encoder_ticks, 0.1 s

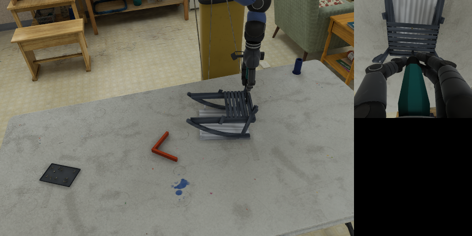R joints 104 29 -126 89 -63 12 -16, 845 -224 235, 0 -1 -100, -96 26 0, 18, tips 0 -24 176, 15 16 177, -15 18 177. Torso joints 839. Base. Camera 1867 -725 1038, -74 12 -66, 22 97 -7
3232,2383,619,3065,1335,2187,1870,18,0,-24,176,15,16,177,-15,18,177,839,0,0,2048

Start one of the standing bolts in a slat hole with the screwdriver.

3230,2385,620,3066,1338,2187,1868,3,0,-3,168,15,0,170,-15,-1,170,839,0,0,2048
